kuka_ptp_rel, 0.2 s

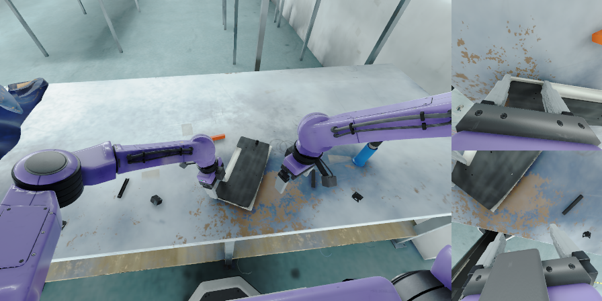R joints 150 42 17 128 -49 -58 39, 401 -252 152, 1 -1 -100, 43 -90 1, 94. L joints 86 14 69 81 -60 -71 -37, 477 -27 22, -11 -18 -98, 86 -50 0, 65. Torso joints 731. Base. Camera 125 -11 681, 61 -8 -78, -14 -99 0

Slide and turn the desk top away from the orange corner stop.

R: PTP_REL {A1 0.27, A2 0.07, A3 0.00, A4 0.03, A5 0.26, A6 -0.25, A7 -0.05}
L: PTP_REL {A1 -0.48, A2 1.90, A3 1.01, A4 -0.12, A5 1.40, A6 -3.06, A7 -8.71}
L: GRIP(55.1)
SET_torso({t1 -1.5})
